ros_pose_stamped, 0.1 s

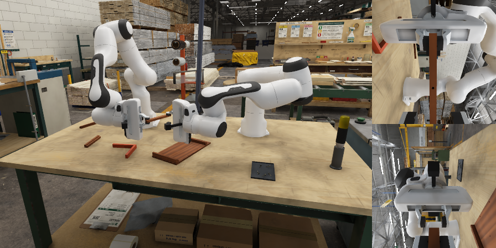R 508 -130 189, 4 100 -1, 0 -1 -100, 10. L 465 -35 190, -34 -94 1, 0 1 100, 36. Camera 1548 340 538, -92 -25 -31, -25 97 -2
right_pose: {position: {x: 0.5081, y: -0.1301, z: 0.1893}, orientation: {x: -0.709, y: 0.013, z: -0.012, w: 0.705}}
right_gripper: {position: 0.0098}
left_pose: {position: {x: 0.4653, y: -0.0355, z: 0.1900}, orientation: {x: 0.694, y: -0.120, z: -0.122, w: 0.700}}
left_gripper: {position: 0.0356}

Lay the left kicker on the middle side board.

right_pose: {position: {x: 0.5081, y: -0.1302, z: 0.1894}, orientation: {x: -0.708, y: 0.014, z: -0.012, w: 0.705}}
right_gripper: {position: 0.0003}
left_pose: {position: {x: 0.4579, y: -0.0531, z: 0.1894}, orientation: {x: 0.694, y: -0.119, z: -0.121, w: 0.700}}
